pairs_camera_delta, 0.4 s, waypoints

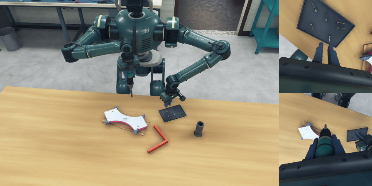R -54 -93 1292, 4 69 73, 93 -29 23, 36. L 173 69 1407, -4 63 78, -81 43 -39, 14. Base. Camera 1123, -4 -70 -72

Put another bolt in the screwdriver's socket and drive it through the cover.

R: position x=+0 y=-1 z=-2 rotation rx=-0.1 ry=+0.0 rz=+0.0 grip=-10 | L: position x=+44 y=-3 z=+11 rotation rx=-4.8 ry=-14.5 rz=-22.7 grip=+3 | base forward=+0 left=+0 turn_left=+0.0
